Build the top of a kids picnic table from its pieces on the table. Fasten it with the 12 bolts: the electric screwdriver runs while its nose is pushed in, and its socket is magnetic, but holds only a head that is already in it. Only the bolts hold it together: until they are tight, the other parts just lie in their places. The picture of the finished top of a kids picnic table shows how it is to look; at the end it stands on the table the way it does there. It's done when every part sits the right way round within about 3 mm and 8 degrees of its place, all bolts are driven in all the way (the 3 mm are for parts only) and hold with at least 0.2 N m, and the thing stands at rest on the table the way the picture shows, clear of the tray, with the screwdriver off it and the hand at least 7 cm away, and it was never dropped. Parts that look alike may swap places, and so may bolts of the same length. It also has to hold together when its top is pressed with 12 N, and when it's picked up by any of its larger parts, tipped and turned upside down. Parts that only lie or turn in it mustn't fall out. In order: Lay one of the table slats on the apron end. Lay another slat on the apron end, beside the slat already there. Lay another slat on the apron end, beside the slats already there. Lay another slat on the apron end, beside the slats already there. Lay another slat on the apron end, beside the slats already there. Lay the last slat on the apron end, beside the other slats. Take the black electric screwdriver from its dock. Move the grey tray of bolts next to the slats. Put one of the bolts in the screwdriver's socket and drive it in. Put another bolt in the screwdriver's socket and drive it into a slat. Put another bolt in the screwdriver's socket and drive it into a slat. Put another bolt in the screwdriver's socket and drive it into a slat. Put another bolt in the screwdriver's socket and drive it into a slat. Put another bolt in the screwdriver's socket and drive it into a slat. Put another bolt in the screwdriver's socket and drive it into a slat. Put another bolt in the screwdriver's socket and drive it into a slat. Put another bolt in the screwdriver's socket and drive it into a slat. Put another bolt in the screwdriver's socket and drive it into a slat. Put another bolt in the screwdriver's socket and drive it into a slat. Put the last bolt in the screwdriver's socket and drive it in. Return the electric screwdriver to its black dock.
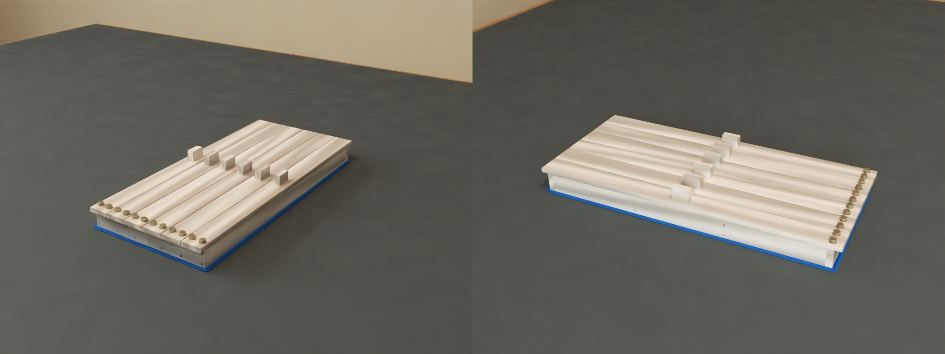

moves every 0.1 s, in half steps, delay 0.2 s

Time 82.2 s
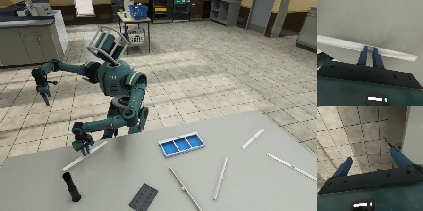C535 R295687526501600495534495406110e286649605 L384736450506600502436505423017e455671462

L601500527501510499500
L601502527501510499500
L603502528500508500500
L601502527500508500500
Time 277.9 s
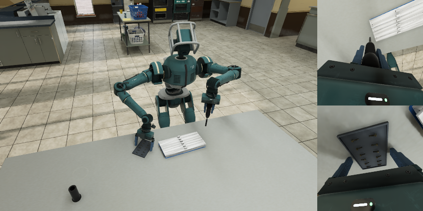C535 R473747470490593466590494457110e428667540 L578688498505600496402506521035e630641553

R500478500
R500472500500504500500
R501468501500510497500
R503472503501522490460
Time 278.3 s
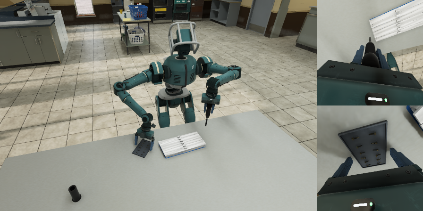C535 R473745470490593466590494458110e427666540 L578688498505600496402506521035e630641553

R504480507504540484460
R507490510505558480460
R510498512506572476460
R510502515508582474460
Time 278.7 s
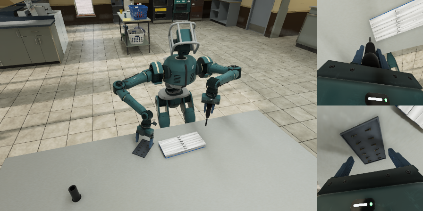C535 R472739470490594469581490443097e426665541 L578688498505600496402506521035e630641553

R510502515509588476460e506498494
R512502514511588477460
R509504514511588480460
R510504512512584484460
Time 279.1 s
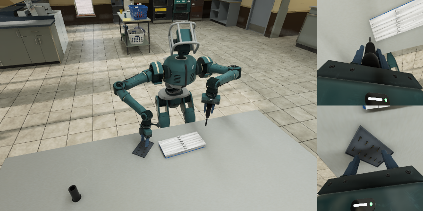C535 R470739473492597479534483408061e427665540 L578688498505600496402506521035e630640553

R510500512511574488466
R507500510510558493500
R504500507507538496500
R503500503504522496500
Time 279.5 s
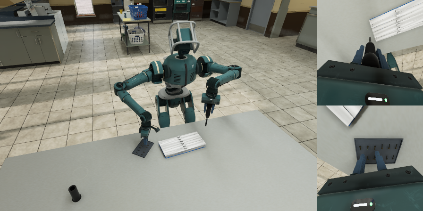C535 R469741478495599491473490404025e428666539 L578688498505600496402506521035e630640553

R501500501501510499500
hold
hold
hold
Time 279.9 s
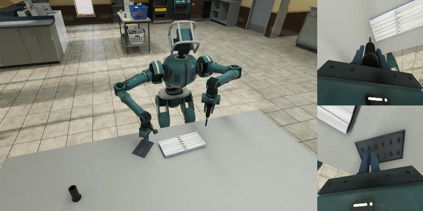C535 R469741481497600495454494411007e429667539 L578688498505600496402506521035e630640553

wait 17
R500502500
R500510500
R500518500500498500500
R501526499
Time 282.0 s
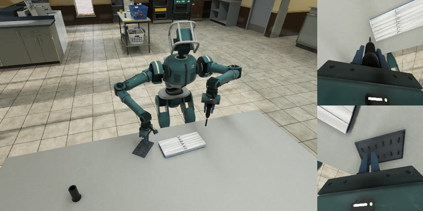C535 R469741481496600495455494411007e429667539 L578688498505600496402506521035e630640553

R501530499500498500500
R501526501
R501518501
R500512500
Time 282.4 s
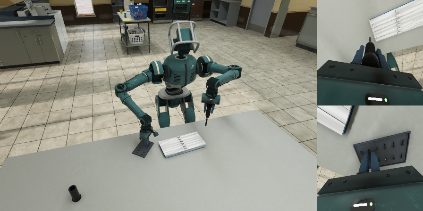C535 R469747480496600496456495410007e430668538 L578688498505600496402506521035e630640553

R500508500
hold
R499504501500500500493
hold
hold
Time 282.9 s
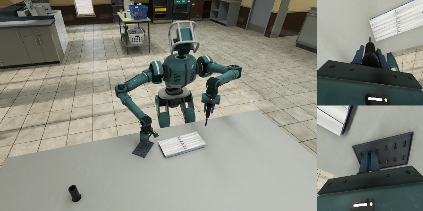C535 R469749480496600495456494410007e430669537 L578688498505600496402506521035e630640553

R499504499500500500500
hold
hold
hold
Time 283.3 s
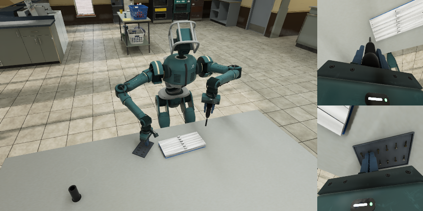C535 R469749481497600496456495410002e430669538 L578688498505600496402506521035e630640553

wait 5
R499502499
R499496499
R500484500
R503474500500500497500
R520468502503496491500
R538470503505490483500
